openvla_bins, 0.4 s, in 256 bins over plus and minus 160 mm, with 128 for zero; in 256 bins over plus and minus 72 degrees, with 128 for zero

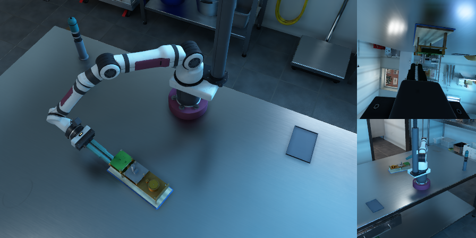R -248 140 1158, 79 61 -9, 57 -67 47, 6. Camera 1128, 0 -58 -82

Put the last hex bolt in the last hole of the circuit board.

122 129 141 128 130 129 0
